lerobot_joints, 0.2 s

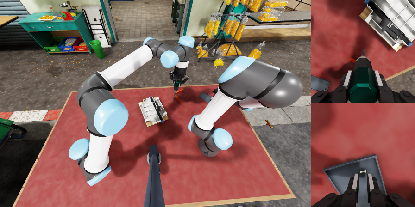R joints -45 7 136 147 83 -65, 466 -589 41, 15 5 -99, -35 94 -1, 13. L joints 47 32 52 83 89 17, 441 -195 316, -3 0 -100, 50 87 -1, 33. Camera -89 -5 852, 56 -4 -83, -6 -100 0
{"right_j1.pos": -44.9, "right_j2.pos": 7.1, "right_j3.pos": 136.1, "right_j4.pos": 147.4, "right_j5.pos": 82.5, "right_j6.pos": -65.4, "right_grip.pos": 15, "left_j1.pos": 47.3, "left_j2.pos": 32.3, "left_j3.pos": 52.5, "left_j4.pos": 83.3, "left_j5.pos": 89.5, "left_j6.pos": 17.4, "left_grip.pos": 39}

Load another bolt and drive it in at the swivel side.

{"right_j1.pos": -44.6, "right_j2.pos": 7.1, "right_j3.pos": 136.9, "right_j4.pos": 149.8, "right_j5.pos": 83.0, "right_j6.pos": -56.2, "right_grip.pos": 12, "left_j1.pos": 47.3, "left_j2.pos": 32.3, "left_j3.pos": 52.4, "left_j4.pos": 83.3, "left_j5.pos": 89.6, "left_j6.pos": 17.4, "left_grip.pos": 0}
